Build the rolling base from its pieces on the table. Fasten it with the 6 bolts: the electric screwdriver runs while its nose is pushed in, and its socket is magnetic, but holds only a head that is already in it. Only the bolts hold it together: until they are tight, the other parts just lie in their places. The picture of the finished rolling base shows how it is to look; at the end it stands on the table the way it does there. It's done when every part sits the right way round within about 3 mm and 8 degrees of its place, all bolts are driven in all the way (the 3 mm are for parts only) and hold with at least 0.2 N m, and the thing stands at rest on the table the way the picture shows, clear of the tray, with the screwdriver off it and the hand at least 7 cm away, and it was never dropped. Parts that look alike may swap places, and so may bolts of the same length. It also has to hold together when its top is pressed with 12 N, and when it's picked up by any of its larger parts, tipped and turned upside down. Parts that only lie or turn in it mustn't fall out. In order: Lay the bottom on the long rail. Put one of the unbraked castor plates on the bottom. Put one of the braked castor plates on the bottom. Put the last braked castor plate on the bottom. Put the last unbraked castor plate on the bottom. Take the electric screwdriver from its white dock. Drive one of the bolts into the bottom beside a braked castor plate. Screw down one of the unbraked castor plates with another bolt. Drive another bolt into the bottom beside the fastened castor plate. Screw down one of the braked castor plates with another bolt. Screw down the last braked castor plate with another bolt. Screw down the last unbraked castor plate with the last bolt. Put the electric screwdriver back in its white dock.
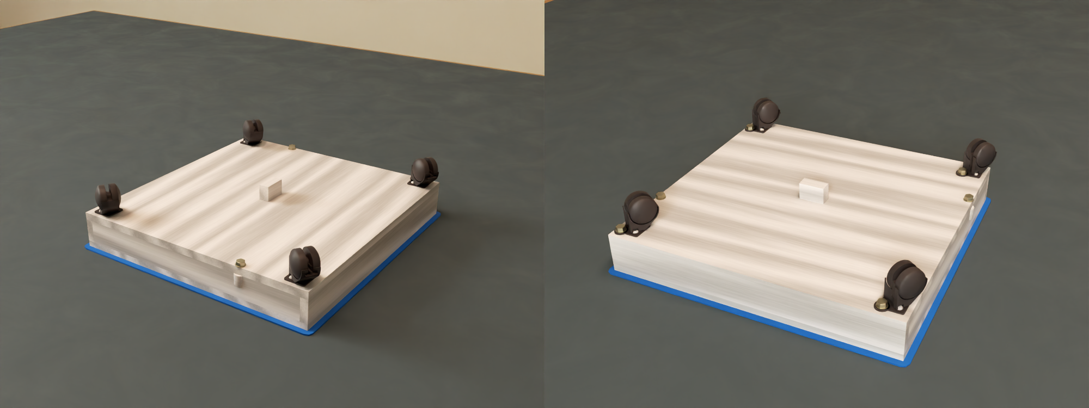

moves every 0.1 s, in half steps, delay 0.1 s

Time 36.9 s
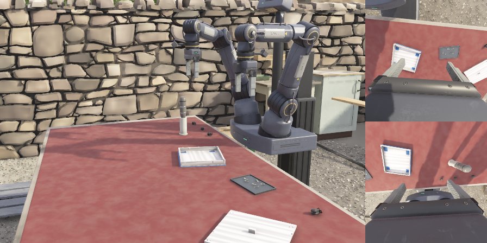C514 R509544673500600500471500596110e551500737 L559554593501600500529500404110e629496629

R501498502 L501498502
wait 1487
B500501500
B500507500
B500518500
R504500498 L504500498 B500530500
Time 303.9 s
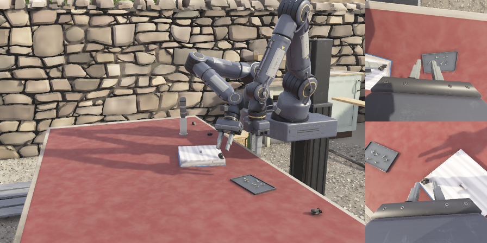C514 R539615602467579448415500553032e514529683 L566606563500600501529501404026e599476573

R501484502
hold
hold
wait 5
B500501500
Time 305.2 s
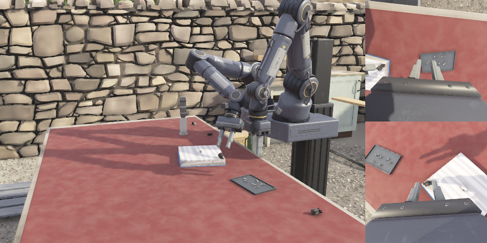C514 R540612599468579448415500553032e516526679 L567606560500600500529500404026e600476569

B500537500
B500524500
hold
hold
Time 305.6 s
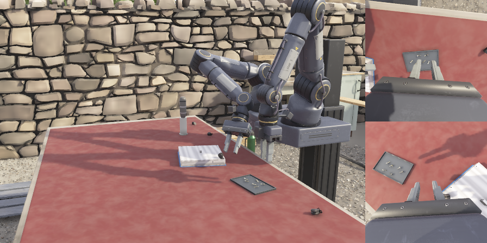C514 R545613583467580449415499553032e520526665 L572606543500600501529501404026e604476554

hold
hold
hold
hold
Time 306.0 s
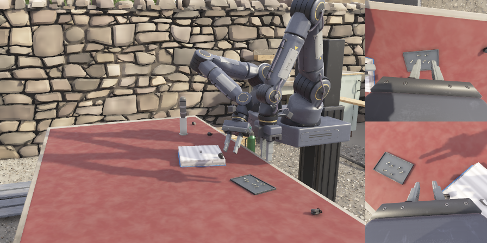C514 R544612583468579449415500553032e520526664 L572606544500600501529500404026e604476554

hold
hold
hold
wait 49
R495498513496504497500
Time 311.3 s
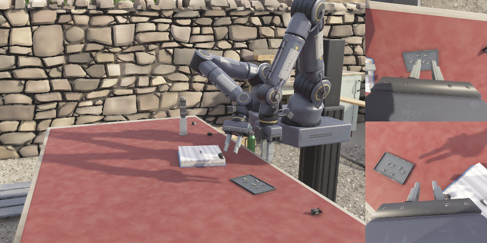C514 R545612583468579449415500553032e520526664 L572606544500600501529500404026e604476554

R484498532490512489500
R472496553486520480500
R459494574481528474500e474522620
R453494584479532468500
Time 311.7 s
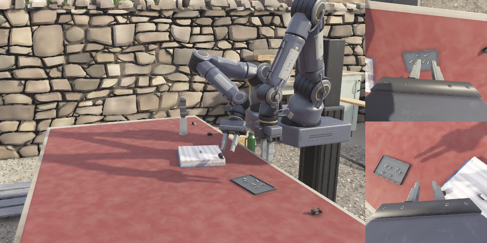C514 R541612589470579447420510560032e518527674 L572606544500600501529501404026e604476554

R449494590478534466500e495522655
R449494590479534465500
R449496590479532464500e530508649
R450496592478534462500
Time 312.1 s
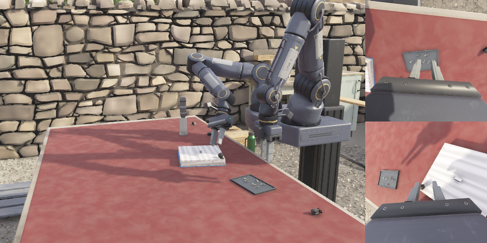C514 R530611607475577441443537573032e516531705 L572606544500600501529500404026e604476554

R454494594480534461500e554484625
R461494591481534460500
R467498595483534459500
R475502593483532459500
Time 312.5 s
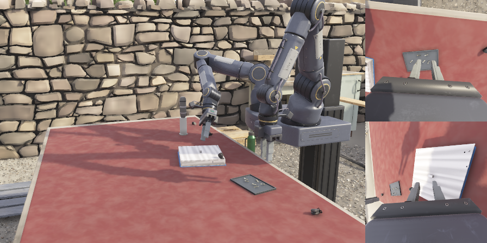C514 R520610627482574436477560576032e527527732 L572606544500600501529500404026e604476554

R480502593483532459500
R486500588486530460500
R489500591486530460500e521412442
R497502598486532456500
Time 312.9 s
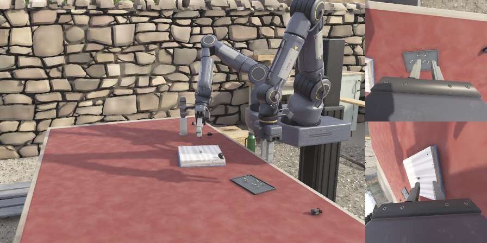C514 R515611647488571431515570570032e536505731 L572606544500600500529500404026e604476554

R510508606486532451500
R516508605488530450500
R524512599489528452500
R531514596490528454500
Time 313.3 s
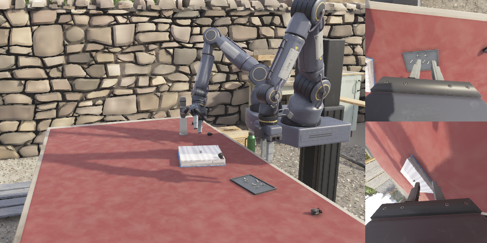C514 R516612669495567426554564555032e540499728 L572606544500600501529500404026e605476554

R537516598491528453500
R538514595492524455500
R538514595494524454500
R538514597494524454500
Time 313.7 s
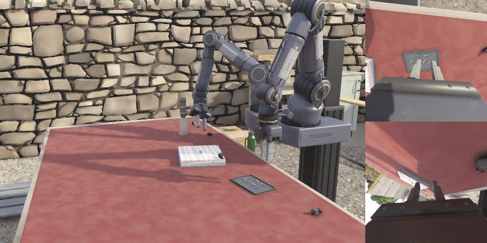C514 R522615690502563422582544537032e540502733 L572606544500600501529500404026e605476554

R540516596494524454500
R540518591497524455500
R535522574497520460500
R525528550497514470500
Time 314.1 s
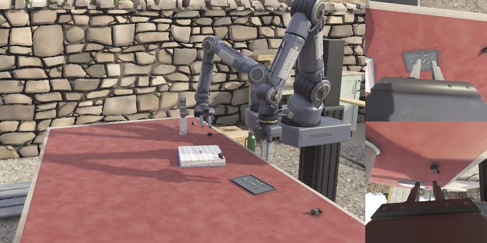C514 R530618711508558419597513519032e539510739 L572606544500600501529500404026e605476554

R515534517500506485500
R507530492500502496500
R503516488
hold
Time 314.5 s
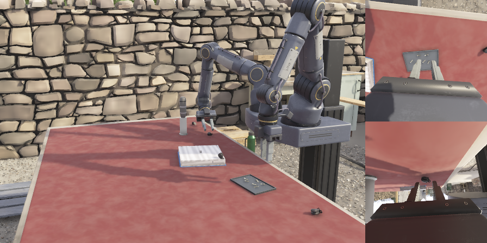C514 R533625716511556418599499512032e537518742 L572606544500600500529500404026e604476554

hold
hold
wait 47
R500502496
R499508487500502500503
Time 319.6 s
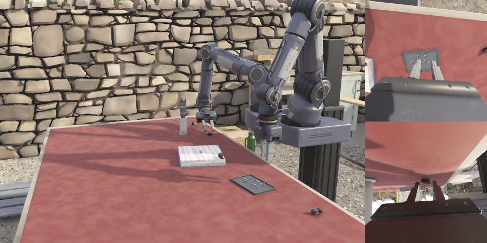C514 R534625716511556418599499512032e537518742 L572606544500600500529500404026e604476554

R498510481
R500508482500502500497
R503508483
R504508485
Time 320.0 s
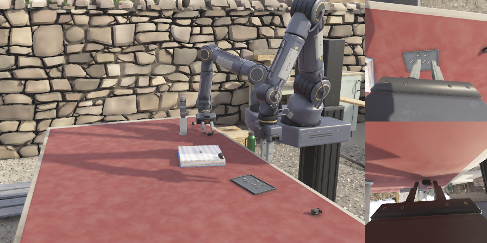C514 R533627713510556418599499511035e536519741 L572606544501600500529500404026e604476554

R502506490
R501502497500500500504
R502498499
R502498499501500502471
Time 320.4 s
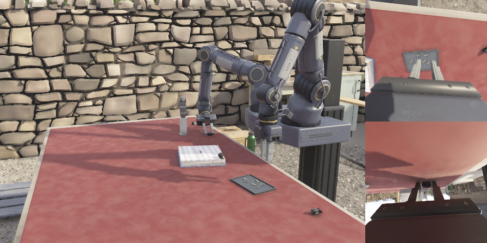C514 R533629711510556418599499511029e535520741 L572606544500600500529500404026e604476554

hold
hold
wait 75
R502492499
R502472499
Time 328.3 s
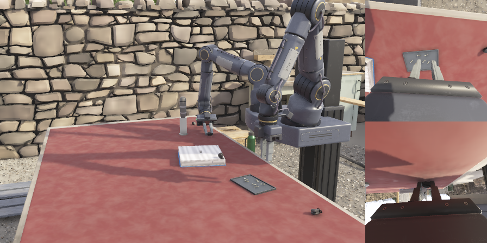C514 R533629710509556418599500511021e535520741 L572606544500600500529500404026e604476554

R499452494504500498500
R491442480512502497500
R480438463521502497500
R474436448529502495500
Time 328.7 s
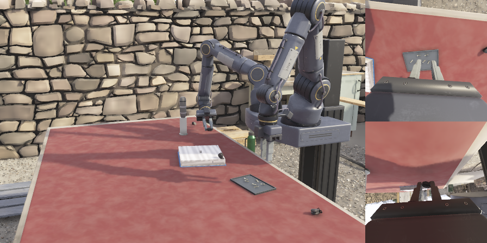C514 R532620709509559420599498510021e538510737 L572606544501600500529500404026e604476554

R469430437535502495500
R464428433538504496500
R465432435536506497500
R466436436536506497500
